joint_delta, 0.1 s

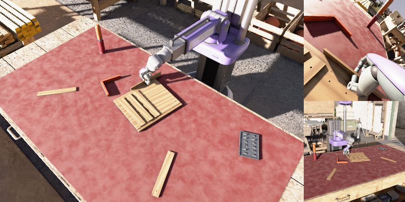R joints 3 91 88 -26 -95 97, 618 -108 11, 4 17 -98, -20 -96 -17, 0, tips 18 37 101, 20 56 100, 6 35 83, -8 30 74, -17 31 66. Torso joints 480. Base. Camera 1370 607 1092, -47 -42 -77, -66 75 0

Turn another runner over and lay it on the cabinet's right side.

R497498501488498503500t501512495i502490495m500498496r500499496l501499496 B500500500
